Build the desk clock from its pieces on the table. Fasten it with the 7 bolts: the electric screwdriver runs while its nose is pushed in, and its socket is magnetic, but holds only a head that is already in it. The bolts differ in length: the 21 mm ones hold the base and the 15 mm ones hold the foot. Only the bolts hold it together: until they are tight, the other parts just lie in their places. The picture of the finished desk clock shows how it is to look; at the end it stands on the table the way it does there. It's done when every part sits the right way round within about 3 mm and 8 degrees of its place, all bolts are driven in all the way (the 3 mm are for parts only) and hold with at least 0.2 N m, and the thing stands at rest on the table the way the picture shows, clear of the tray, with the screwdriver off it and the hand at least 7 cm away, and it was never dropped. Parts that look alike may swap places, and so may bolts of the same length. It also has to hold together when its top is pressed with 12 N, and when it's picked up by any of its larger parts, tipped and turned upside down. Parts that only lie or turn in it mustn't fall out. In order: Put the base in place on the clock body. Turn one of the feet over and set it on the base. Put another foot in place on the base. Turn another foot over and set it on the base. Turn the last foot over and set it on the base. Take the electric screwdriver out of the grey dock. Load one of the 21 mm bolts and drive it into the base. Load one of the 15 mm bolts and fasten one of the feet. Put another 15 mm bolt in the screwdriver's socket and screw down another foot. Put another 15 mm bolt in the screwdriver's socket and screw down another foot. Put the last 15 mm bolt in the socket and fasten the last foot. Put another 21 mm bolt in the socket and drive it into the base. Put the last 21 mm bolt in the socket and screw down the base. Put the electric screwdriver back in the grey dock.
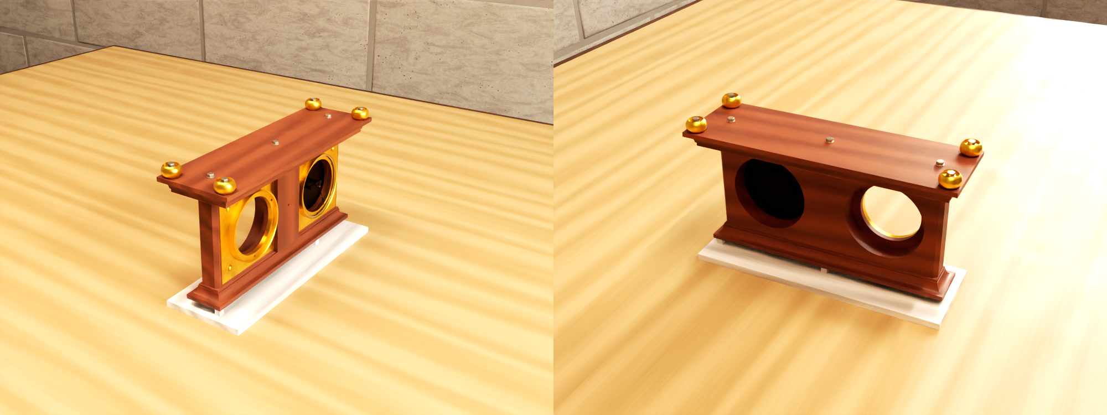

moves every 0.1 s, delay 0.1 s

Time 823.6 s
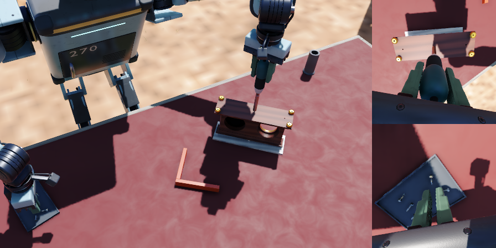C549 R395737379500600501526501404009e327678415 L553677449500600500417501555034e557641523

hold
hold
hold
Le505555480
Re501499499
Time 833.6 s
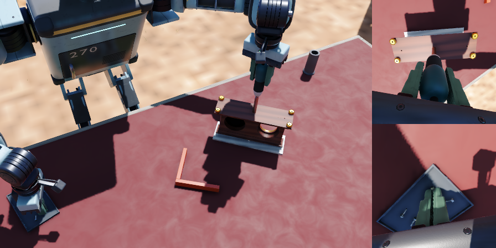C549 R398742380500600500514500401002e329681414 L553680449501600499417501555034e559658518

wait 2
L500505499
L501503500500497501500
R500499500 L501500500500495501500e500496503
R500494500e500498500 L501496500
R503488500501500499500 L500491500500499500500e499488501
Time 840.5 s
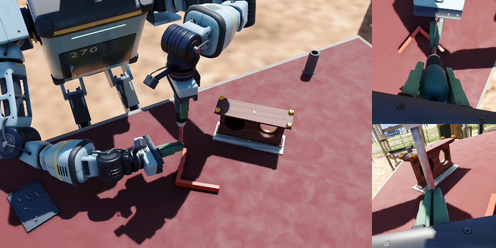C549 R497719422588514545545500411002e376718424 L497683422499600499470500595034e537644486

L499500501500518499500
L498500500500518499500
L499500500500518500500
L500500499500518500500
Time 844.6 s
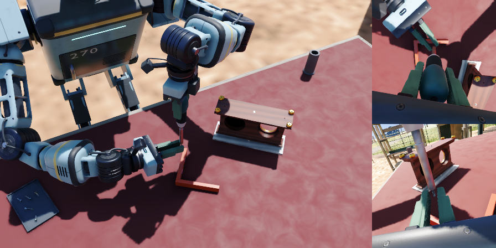C549 R497719422588514545545500411013e376718423 L497683422500600499540501592034e536660480

R499500500 L500498500
R495499498 L500494500
R489498495 L500489501500498500500e500488502
R480498491502500503500e483497495 L502483503500491500500e503480505
R472499487503501506497 L505480504500484500500e505475508
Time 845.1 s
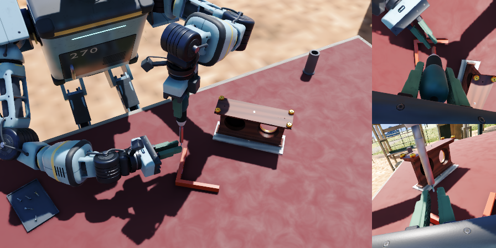C549 R494718420588514545545500411013e374718423 L497681422500600500539501592034e535658481

R465501485506502513506 L508482508500476500500e507472513
R463498483508504517500e467477483 L510480510499470500500e509464519
R461504484510505521500 L512486512500467500500e509466523
R461505485511506523500 L514487513501466500500e507470523
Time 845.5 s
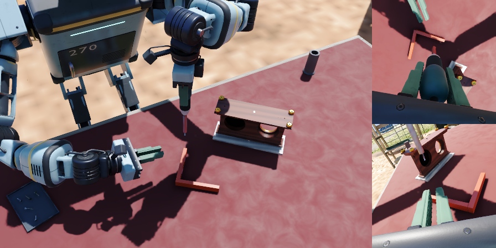C549 R480717414587526543540515410009e361710419 L500673425500600499505501600034e539645487

R462498483509507522500 L515483513500466500500
R462502484509509523500 L516487515500466500500e510487519
R462505485510510523500 L517491517500467500500
R461504485509511523500 L519489517500468500500
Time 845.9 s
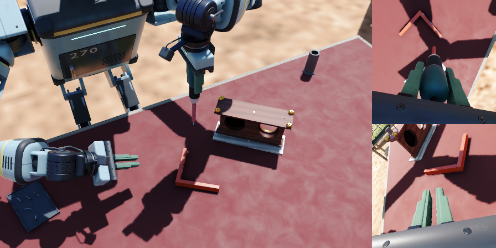C549 R463720407578549539520540410009e348700413 L506668431500600499455501589034e542636495

R460505485508513523500 L521489520500470500500e511495523
R460504485507514522500 L524489522500474500500
R460504485506515522500 L527494525500484500500
R461503484505515522500 L526501525500493500500
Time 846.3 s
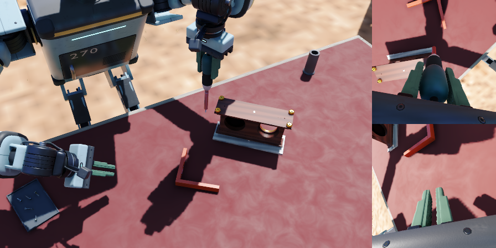C549 R446722400565569532487552416009e339690411 L516663440500600499420501561034e547634506

R461504484505516521500 L518512517e512507520
R461504484504518521500 L508517508
R461505484503519520500 L502515503
R461506484502519520500 L500510500
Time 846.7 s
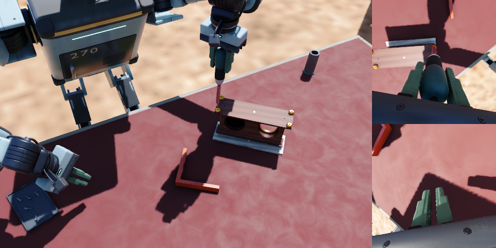C549 R429723393547585523450547427009e333682412 L524667447500600499417501555034e553637515

R461505484500519519500e491486502 L500504500
R462506484499520519500
R462507485498521518500
R463509486497521517500
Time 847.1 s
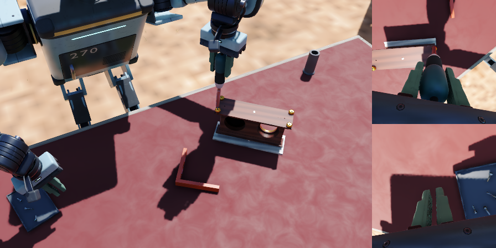C549 R411726386526596513420529448009e328676413 L524670447501600499417501556034e554638515

R467511487496519515500
R472514489496516513500
R480517493497511509500
R488518495497507506500
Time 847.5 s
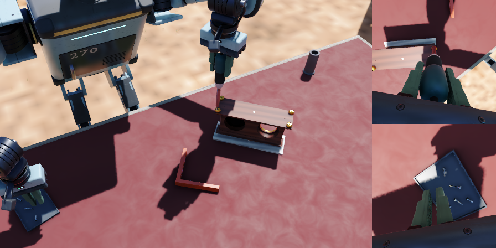C549 R397731380506600503404506473009e326675414 L524670447500600499417501556034e554638515

R495515498498504503500
R499510500
hold
R500501500
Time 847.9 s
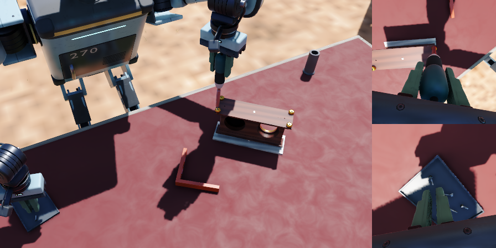C549 R394737378500600500402500480009e325677415 L524670447500600499417501556034e554638515

hold
hold
hold
hold
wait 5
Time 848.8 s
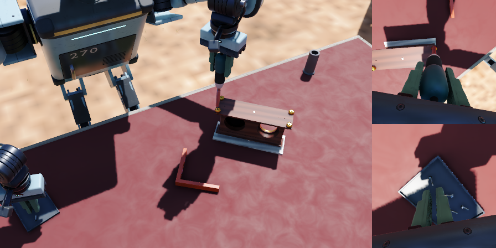C549 R394737378500600500402500480009e325677415 L524670447501600499417501556034e554638515

hold
hold
hold
hold
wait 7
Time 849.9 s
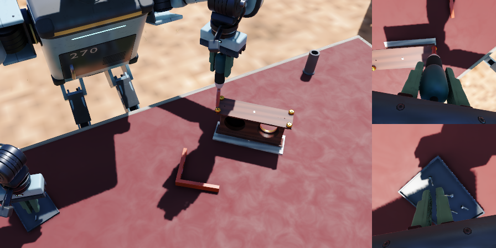C549 R394737378500600500402500480009e325677415 L524670447500600499417501556034e554638515

hold
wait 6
L501501503
L502504507
L502505507
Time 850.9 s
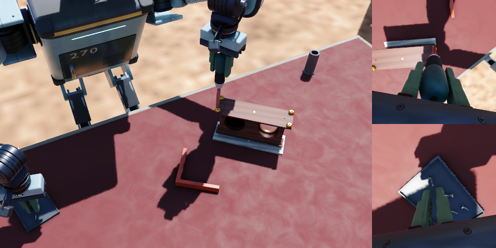C549 R394737378500600500402500480009e325677415 L524671448501600499417501556034e554638515

L502505505
R500500500 L501504503
hold
L499500501
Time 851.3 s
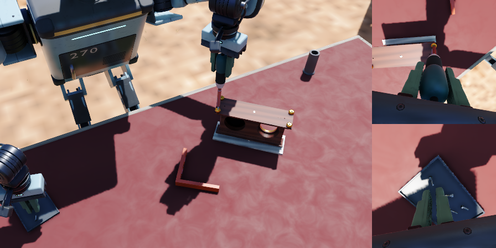C549 R394737378500600500402500480009e325677415 L525673450500600499417501556034e555640518

L499500500
L499500499
L499500499
L500501499
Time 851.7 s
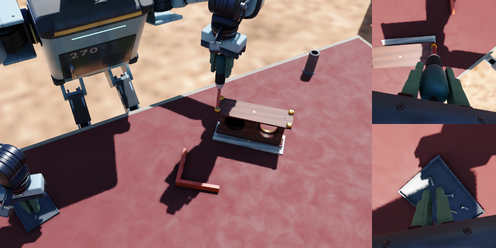C549 R394737379500600500402500480009e325677415 L524674450500600499417501556034e555640518

L501501499
hold
L501500500
L501500501
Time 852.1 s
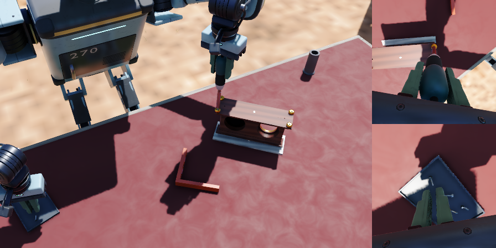C549 R394737378500600500402500480009e325677415 L524674450500600499417501556034e555641518

L501501501
L500501501
L499500501
L499500501
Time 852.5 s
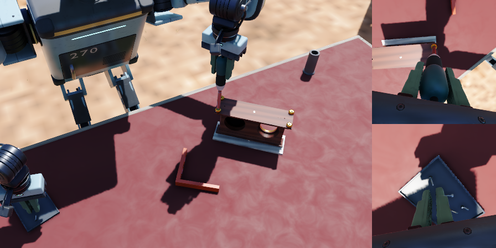C549 R394737378500600500402500480009e325677415 L525675450500600499417501556034e556641518

L499500500
L500501499
hold
L500501500
